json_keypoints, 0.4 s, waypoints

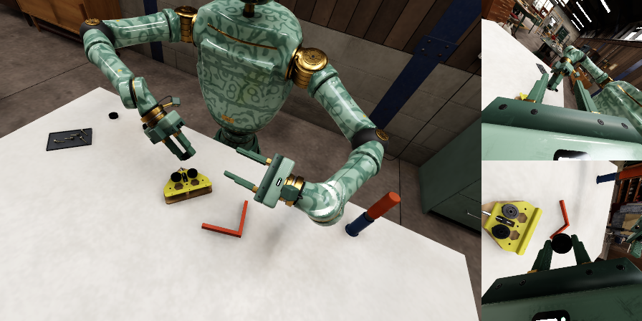R 496 32 203, -1 72 -69, -16 69 71, 37. L 540 206 321, 1 -100 0, -87 -1 50, 50. Base. Camera 852 313 711, -63 -19 -75, -44 89 14
{"right": {"points": [496.7, -53.9, 286.6, 500.4, 12.9, 183.0, 491.5, 51.9, 223.5]}, "left": {"points": [539.7, 325.8, 320.9, 510.1, 205.6, 338.3, 570.6, 206.0, 303.3]}, "base": [0.0, 0.0, 0.000]}

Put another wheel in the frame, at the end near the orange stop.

{"right": {"points": [474.3, -7.7, 266.3, 483.1, 27.9, 149.9, 463.3, 63.9, 168.0]}, "left": {"points": [539.7, 325.9, 321.1, 509.9, 205.7, 338.3, 570.5, 206.0, 303.4]}, "base": [0.0, -0.1, 0.000]}
